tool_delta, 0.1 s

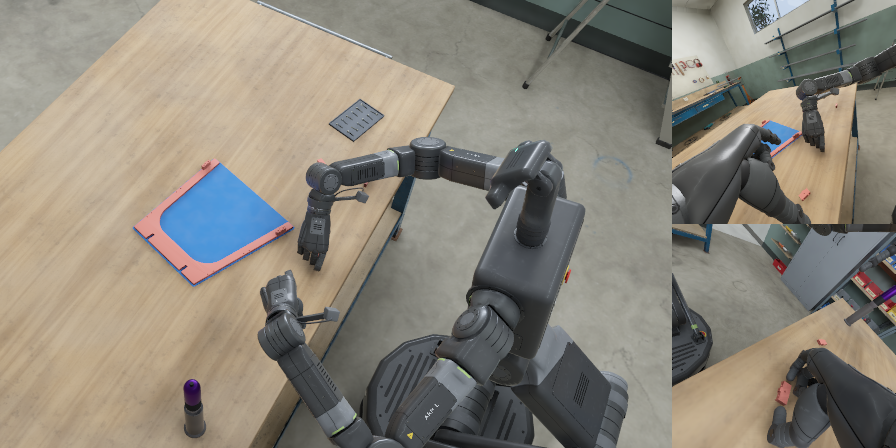R 149 1635 1082, 0 100 -1, -9 -1 -100, 23, tips 16 20 106, 17 73 108, 6 43 74, -10 40 66, -21 39 59. L 84 1439 845, 25 90 36, 30 28 -91, 72, tips 15 13 123, 15 -106 123, 6 -44 74, -10 -40 66, -22 -39 60. Base. Camera 1631, 10 80 59, 99 -12 0

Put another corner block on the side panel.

R500500501500500500500t500500500i500500500m500500500r500500500l500500501 L500500500500500500499t500500500i500500500m500500500r500500500l500500500 B500500500
